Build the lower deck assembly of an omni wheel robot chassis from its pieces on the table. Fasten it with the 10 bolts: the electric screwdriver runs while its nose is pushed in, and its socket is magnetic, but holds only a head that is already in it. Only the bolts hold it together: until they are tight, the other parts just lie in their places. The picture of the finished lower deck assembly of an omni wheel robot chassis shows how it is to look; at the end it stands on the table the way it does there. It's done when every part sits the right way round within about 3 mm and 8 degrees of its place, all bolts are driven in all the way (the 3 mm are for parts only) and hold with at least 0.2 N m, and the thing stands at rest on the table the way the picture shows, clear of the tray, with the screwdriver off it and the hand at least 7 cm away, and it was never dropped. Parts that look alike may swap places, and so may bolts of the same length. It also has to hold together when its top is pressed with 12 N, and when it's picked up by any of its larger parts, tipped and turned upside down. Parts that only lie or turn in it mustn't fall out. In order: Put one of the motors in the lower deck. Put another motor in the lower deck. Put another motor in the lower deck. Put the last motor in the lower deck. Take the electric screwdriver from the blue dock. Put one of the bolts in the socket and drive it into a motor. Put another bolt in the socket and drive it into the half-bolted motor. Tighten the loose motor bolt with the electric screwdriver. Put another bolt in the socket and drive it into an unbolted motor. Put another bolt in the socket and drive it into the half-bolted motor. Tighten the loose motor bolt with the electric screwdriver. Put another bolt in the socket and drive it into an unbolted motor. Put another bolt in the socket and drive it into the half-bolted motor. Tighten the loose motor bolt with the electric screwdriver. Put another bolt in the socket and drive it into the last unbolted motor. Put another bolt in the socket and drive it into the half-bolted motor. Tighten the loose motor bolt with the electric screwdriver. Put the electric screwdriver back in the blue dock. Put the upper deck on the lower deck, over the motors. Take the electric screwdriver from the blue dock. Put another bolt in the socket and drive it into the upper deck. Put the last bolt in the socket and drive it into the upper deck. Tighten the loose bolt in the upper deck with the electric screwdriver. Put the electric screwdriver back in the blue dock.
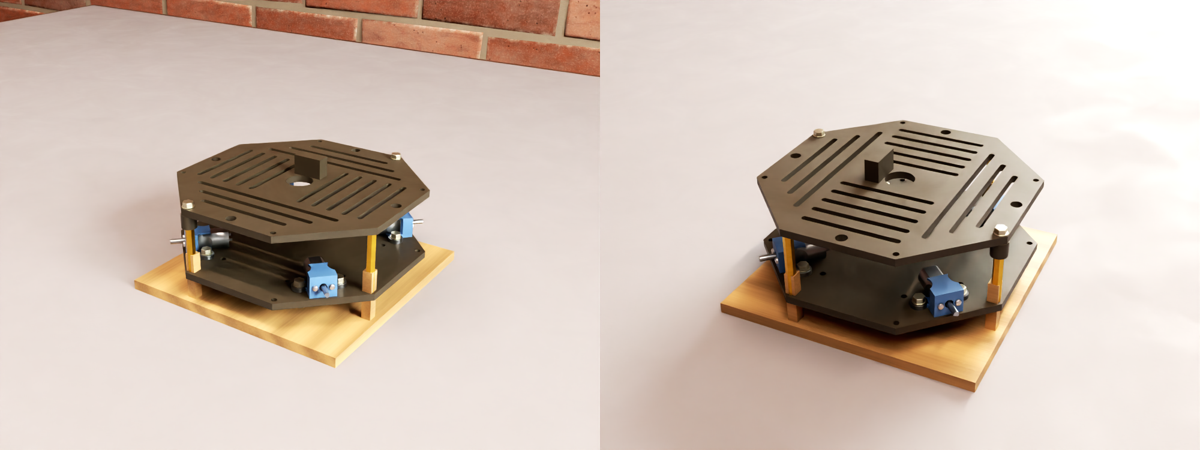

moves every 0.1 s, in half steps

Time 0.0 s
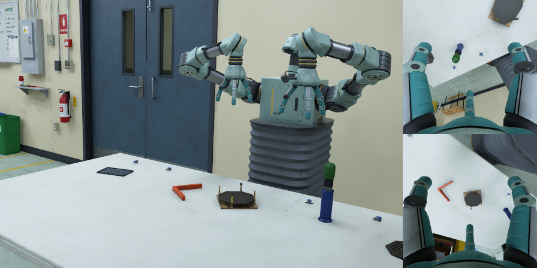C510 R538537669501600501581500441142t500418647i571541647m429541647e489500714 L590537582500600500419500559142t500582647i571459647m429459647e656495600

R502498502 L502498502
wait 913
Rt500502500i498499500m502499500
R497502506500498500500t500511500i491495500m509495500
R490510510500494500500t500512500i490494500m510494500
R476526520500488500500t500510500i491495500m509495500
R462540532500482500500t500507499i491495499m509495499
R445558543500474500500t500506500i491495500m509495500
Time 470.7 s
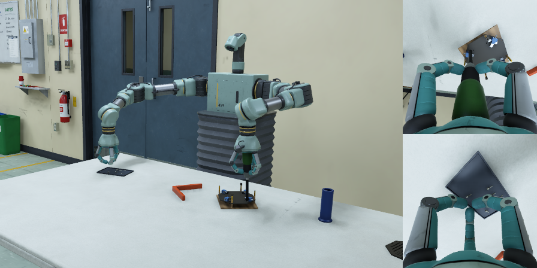C510 R395620702500600500600500495010t500487632i511506632m489506633e418539766 L547598600505600502400505496024t500520631i515489631m481492632e601527639

hold
hold
hold
hold
hold
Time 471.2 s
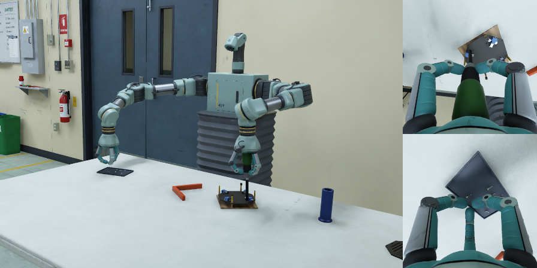C510 R395620702500600500600500495010t500487632i511506632m489506633e418539766 L547598600505600502400505495024t500520631i515489631m481491632e601527639

hold
hold
hold
hold
hold
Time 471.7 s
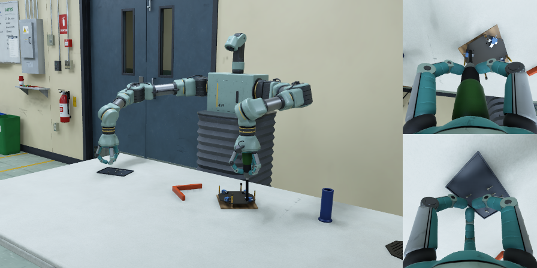C510 R395620702500600500600500495010t500487632i511506632m489506633e418539766 L547598600505600502400505496024t500520631i515489631m481491632e601527639

hold
hold
hold
hold
L506514503
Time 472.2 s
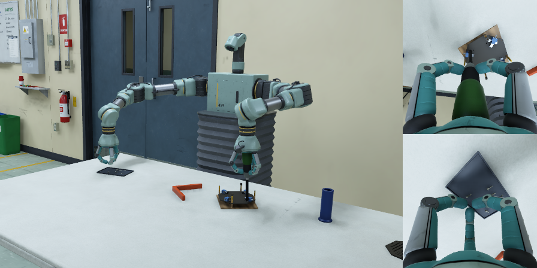C510 R395620702500600500600500495010t500487632i511506632m489506633e418539766 L547598600505600502400505496024t500520631i515489631m481491632e601527639

L504510503
L504504503
L504500503
L503496505
L503496505m525512480
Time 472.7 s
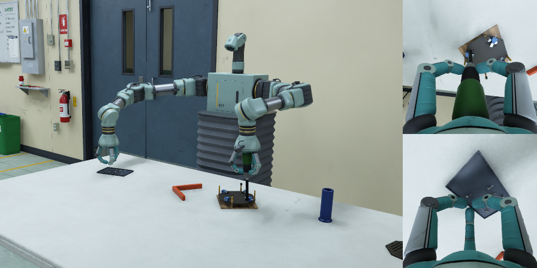C510 R395621702500600500600500495010t500487632i511506632m489506633e418539766 L547598600505600503400505496024t500520631i515489631m481492632e601526639

hold
Li480514482m525512481
hold
hold
hold
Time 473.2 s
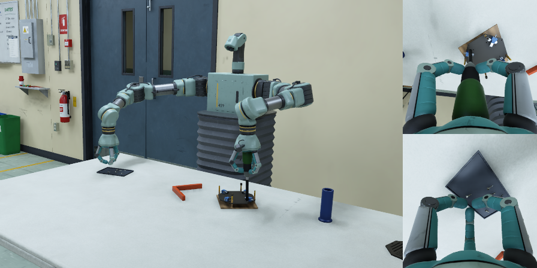C510 R395620702500600500600500495010t500487632i511506632m489506633e418539766 L547597600505600502400505496024t500520631i515489631m481492632e601526639

hold
hold
Lm524511481
hold
hold
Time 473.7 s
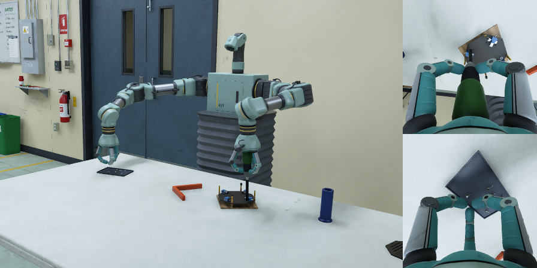C510 R395620702500600500600500495010t500487632i511506632m489506633e418539766 L547597600505600502400505496024t500520631i515489631m481492632e601526639

hold
hold
hold
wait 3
Li479513482
hold
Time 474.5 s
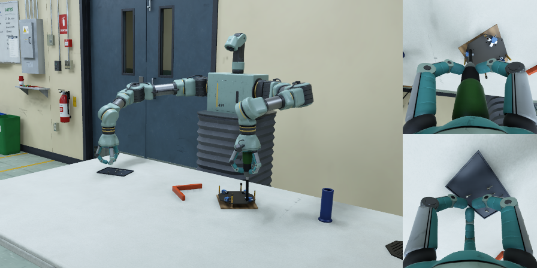C510 R395621702500600500600500495010t500487632i511506632m489506633e418539766 L547597600505600502400505496024t500520631i515489632m481492632e601526639

hold
hold
hold
hold
hold
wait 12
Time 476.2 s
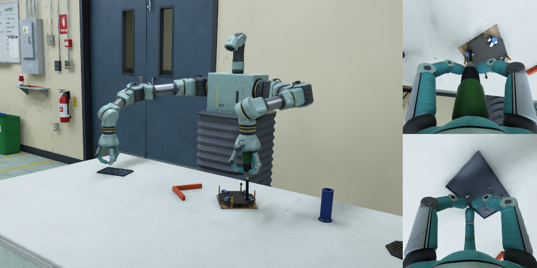C510 R395621702500600500600500495010t500487632i511506632m489506633e418539766 L547597600505600502400505496024t500520631i515489632m481492632e602526639

hold
hold
hold
hold
hold
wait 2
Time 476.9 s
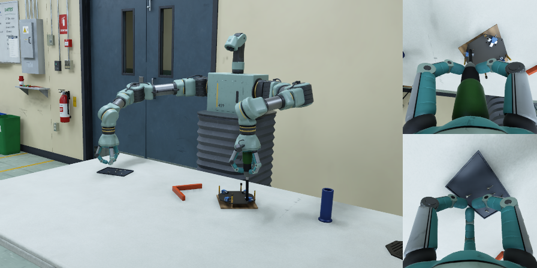C510 R395621702500600500600500495010t500487632i511506632m489506633e418539766 L547597600505600502400505496024t500520631i515489632m481492632e602526639

hold
hold
Li479513481
hold
hold
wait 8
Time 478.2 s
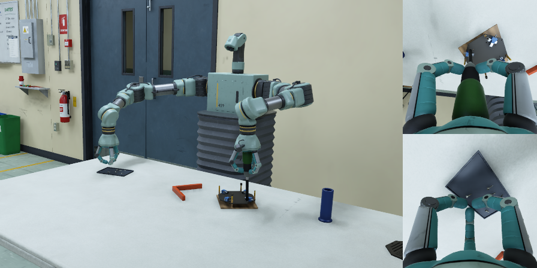C510 R395621702500600500600500495010t500487632i511506632m489506633e418539766 L547597600505600502400505496024t500520631i515489631m481492632e602526639

hold
Lm524512482
R502500502
R502506502 L502500502500500498500
R504516503500498500500 L497500504499500494500
R506530503 L489500506498500487500m524511482
R506538503 L478502508496502477500
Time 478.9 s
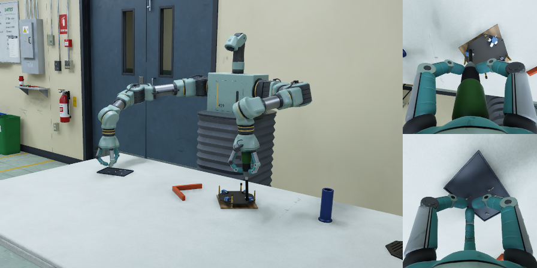C510 R395624702500600501600500496010t500487632i511506632m489506633e418541766 L546597600508600502400509496024t500520631i515489631m481492632e600526639

R504542503500498500500 L468504510494502466500
R502538502 L457506513491502458500
R502532502 L453510514491502452500
R502522502 L455510514490502453500
R502514502 L459508513491502458500
